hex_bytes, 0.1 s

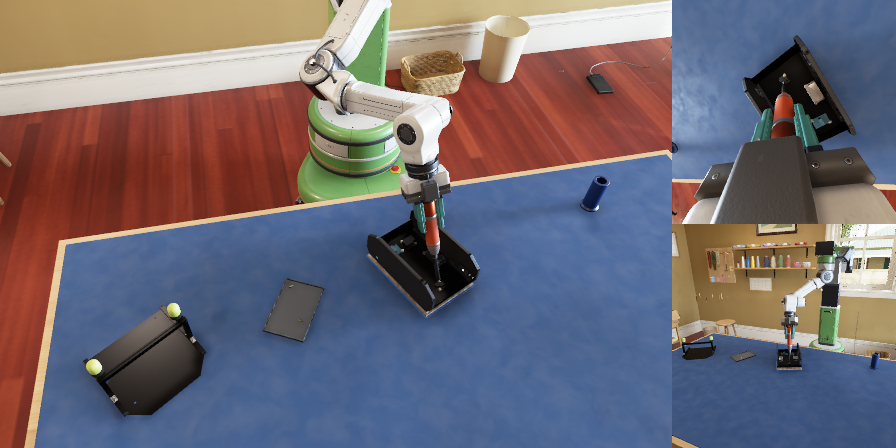R 207 891 781, 21 92 -33, -97 14 -22, 30. Base. Camera 1819, 0 75 66, 100 0 0

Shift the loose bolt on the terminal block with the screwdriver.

8457D880E7B9781885FFF800800800
